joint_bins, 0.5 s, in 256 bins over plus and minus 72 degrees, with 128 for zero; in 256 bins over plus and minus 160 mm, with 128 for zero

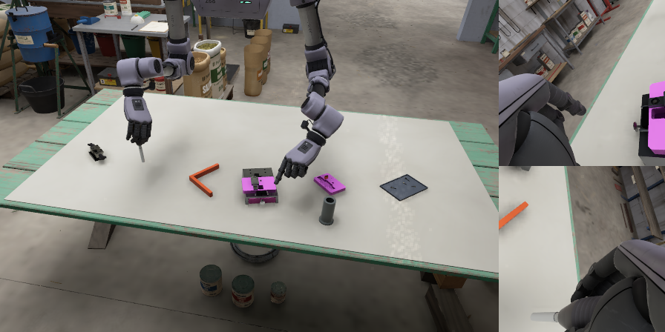R joints -11 -1 123 12 -81 -52, 387 -252 194, 11 -28 -95, 68 72 -14, 24, tips 14 25 124, 22 64 125, 5 64 125, -12 59 122, -31 59 109. L joints -11 18 104 49 -56 -45, 420 269 120, 13 -12 -98, -76 63 -18, 69, tips 15 12 123, 25 -100 126, 5 -44 74, -11 -40 66, -27 -37 59. Torso joints 605. Base. Camera 1364 287 827, -81 -13 -58, -17 99 1

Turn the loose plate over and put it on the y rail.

139 129 126 121 119 141 25 128 128 128 128 128 128 128 128 128 128 128 128 128 128 128 115 141 133 136 134 127 156 128 125 129 128 130 129 128 128 128 128 128 128 128 128 128 128 128 128 128
